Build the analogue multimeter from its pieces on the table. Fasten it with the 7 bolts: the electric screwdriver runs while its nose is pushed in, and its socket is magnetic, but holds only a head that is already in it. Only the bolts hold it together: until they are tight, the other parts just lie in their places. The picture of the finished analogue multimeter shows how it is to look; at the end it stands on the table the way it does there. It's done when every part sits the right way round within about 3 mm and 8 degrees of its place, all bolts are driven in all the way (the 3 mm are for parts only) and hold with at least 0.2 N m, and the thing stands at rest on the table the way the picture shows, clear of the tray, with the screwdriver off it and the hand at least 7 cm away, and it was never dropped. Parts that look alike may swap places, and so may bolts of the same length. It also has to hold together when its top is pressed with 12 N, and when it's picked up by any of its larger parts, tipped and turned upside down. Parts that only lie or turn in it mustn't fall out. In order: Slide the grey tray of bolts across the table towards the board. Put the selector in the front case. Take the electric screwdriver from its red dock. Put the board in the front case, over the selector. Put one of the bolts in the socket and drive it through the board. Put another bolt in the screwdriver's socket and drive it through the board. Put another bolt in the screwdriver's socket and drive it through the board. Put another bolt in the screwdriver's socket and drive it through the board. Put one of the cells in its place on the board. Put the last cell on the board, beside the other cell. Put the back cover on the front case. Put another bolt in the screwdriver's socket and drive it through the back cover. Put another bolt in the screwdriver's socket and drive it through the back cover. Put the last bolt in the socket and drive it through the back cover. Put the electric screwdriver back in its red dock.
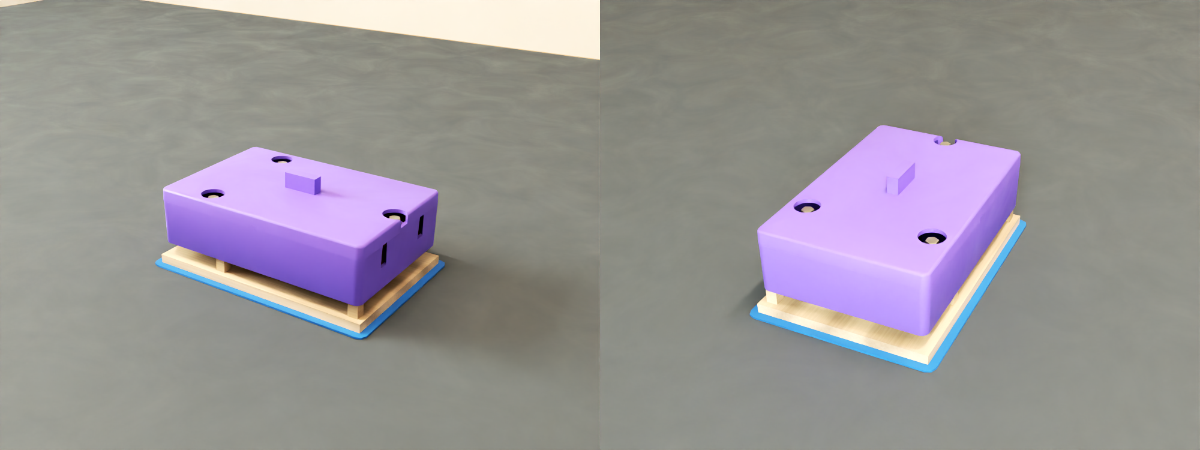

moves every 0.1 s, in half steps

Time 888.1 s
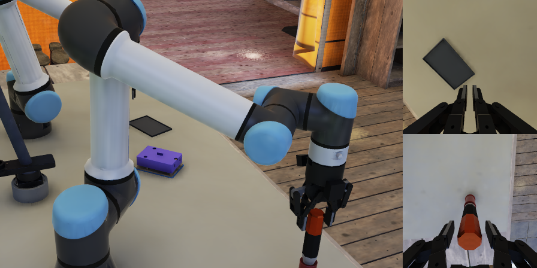C527 R568667482499600500595501532057 L443688697501600499400501492010

hold
R499494502
R499484502
R501466498
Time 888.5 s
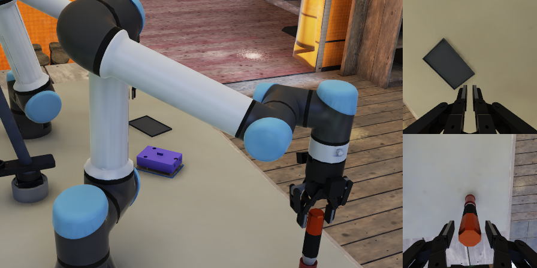C527 R568665482499600500595501532057 L443688697501600499400501492010

R500454496
R499444497
R500446500
R502456501
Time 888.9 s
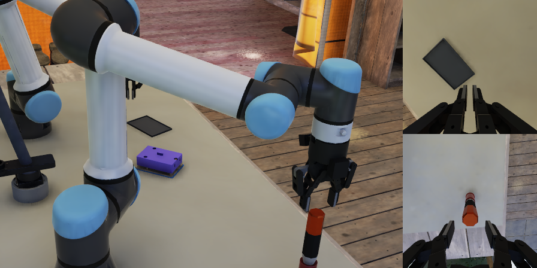C527 R568653482500600500595500532057 L443688697501600499400501492010

R499470502
R499480502
R500488500
hold
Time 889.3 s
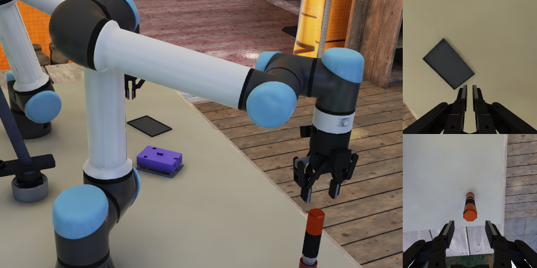C527 R568649482499600500595501532057 L443688697501600499400501492010

hold
R500500500
hold
hold
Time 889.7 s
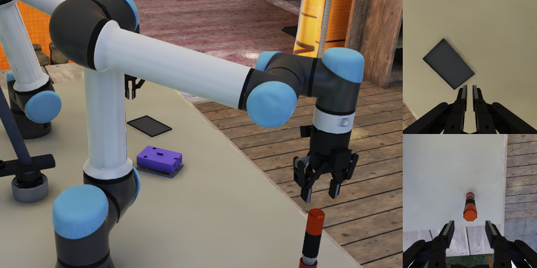C527 R568649482499600500595501532057 L443688697501600499400501492010

hold
hold
hold
hold
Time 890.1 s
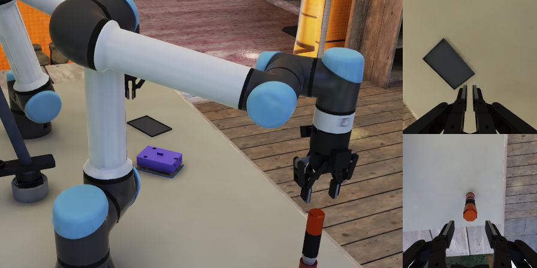C527 R568649482499600500595501532057 L443688697501600499400501492010

done
